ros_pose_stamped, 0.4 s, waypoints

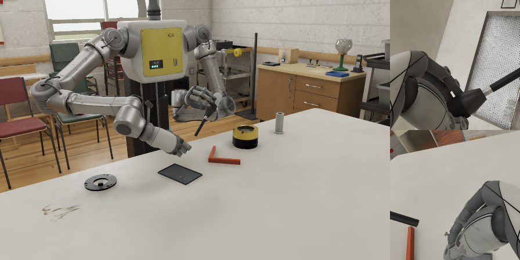R 591 -186 133, -29 76 -58, 96 24 -16, 0, tips 19 45 122, 20 56 123, 7 48 68, -12 46 60. L 550 -41 248, 91 33 -26, -41 55 -73, 27, tips 15 -29 134, 26 -72 135, 7 -72 135, -11 -72 131. Base. Camera 1480 -739 583, -78 52 -35, 56 83 -2
right_pose: {position: {x: 0.5909, y: -0.1858, z: 0.1334}, orientation: {x: -0.576, y: -0.676, z: -0.223, w: 0.401}}
right_gripper: {position: 0.0000}
right_thumb: {thumb_x: 0.0188, thumb_y: 0.0453, thumb_z: 0.1221}
right_index: {index_x: 0.0197, index_y: 0.0564, index_z: 0.1230}
right_middle: {middle_x: 0.0074, middle_y: 0.0484, middle_z: 0.0675}
right_ring: {ring_x: -0.0116, ring_y: 0.0461, ring_z: 0.0604}
left_pose: {position: {x: 0.5500, y: -0.0408, z: 0.2483}, orientation: {x: -0.450, y: 0.654, z: -0.155, w: 0.589}}
left_gripper: {position: 0.0275}
left_thumb: {thumb_x: 0.0150, thumb_y: -0.0286, thumb_z: 0.1339}
left_index: {index_x: 0.0261, index_y: -0.0724, index_z: 0.1348}
left_middle: {middle_x: 0.0072, middle_y: -0.0723, middle_z: 0.1347}
left_ring: {ring_x: -0.0114, ring_y: -0.0718, ring_z: 0.1312}
base: {forward: 0.0000, left: 0.0000, turn_left: 0.000}

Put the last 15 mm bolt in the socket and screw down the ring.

right_pose: {position: {x: 0.6046, y: -0.1857, z: 0.1558}, orientation: {x: -0.474, y: -0.715, z: -0.230, w: 0.460}}
right_thumb: {thumb_x: 0.0197, thumb_y: 0.0529, thumb_z: 0.1191}
right_index: {index_x: 0.0210, index_y: 0.0511, index_z: 0.1205}
right_middle: {middle_x: 0.0073, middle_y: 0.0484, middle_z: 0.0680}
right_ring: {ring_x: -0.0111, ring_y: 0.0460, ring_z: 0.0604}
left_pose: {position: {x: 0.5507, y: -0.0405, z: 0.2494}, orientation: {x: -0.449, y: 0.654, z: -0.154, w: 0.589}}
left_gripper: {position: 0.0123}
left_thumb: {thumb_x: 0.0110, thumb_y: -0.0576, thumb_z: 0.1239}
left_index: {index_x: 0.0239, index_y: -0.0585, index_z: 0.1306}
left_middle: {middle_x: 0.0065, middle_y: -0.0651, middle_z: 0.1323}
left_ring: {ring_x: -0.0114, ring_y: -0.0669, ring_z: 0.1298}
base: {forward: 0.0000, left: 0.0002, turn_left: 0.000}
